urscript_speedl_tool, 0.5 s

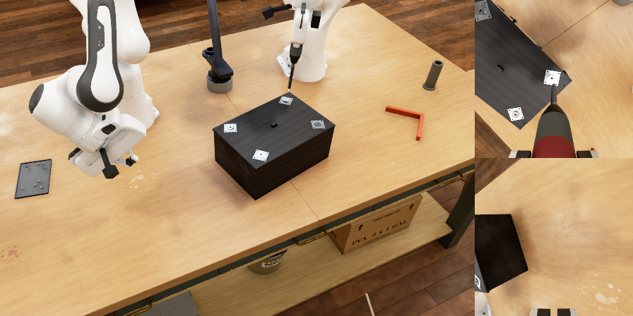R -281 814 798, 60 80 8, -77 60 -20, 5. L 174 635 1115, -5 100 1, 15 0 99, 35. Camera 998, 0 71 70, 100 0 0

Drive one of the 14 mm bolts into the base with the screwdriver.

speedl(in_tool([-0.013, 0.121, -0.048, -0.13, 0.05, 0.69]), a=5) # right
rq_move(231) # right
speedl(in_tool([-0.013, 0.043, 0.041, 0.02, -0.07, -0.11]), a=5) # left
rq_move(254) # left
